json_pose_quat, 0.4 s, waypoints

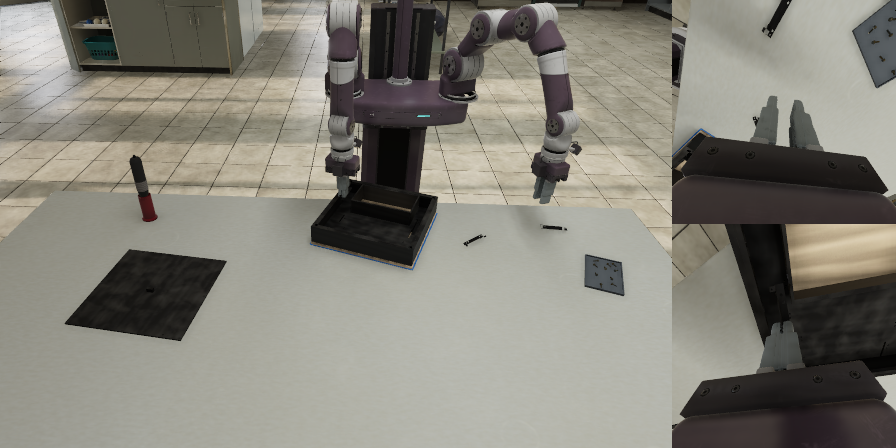R 343 -176 105, 0 3 -100, 31 95 3, 2. L 422 397 155, 0 0 -100, 94 34 0, 20. Base. Camera 1647 -126 877, -82 -5 -56, -6 100 0
{"right": {"position": [0.343, -0.176, 0.105], "rotation": [0.004, -0.157, -0.987, -0.016], "gripper": 0.002}, "left": {"position": [0.422, 0.397, 0.155], "rotation": [0.000, -0.573, -0.820, 0.000], "gripper": 0.020}, "base": [0.000, 0.000, 0.000]}

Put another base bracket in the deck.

{"right": {"position": [0.343, -0.172, 0.100], "rotation": [-0.006, -0.165, -0.986, -0.023], "gripper": 0.003}}
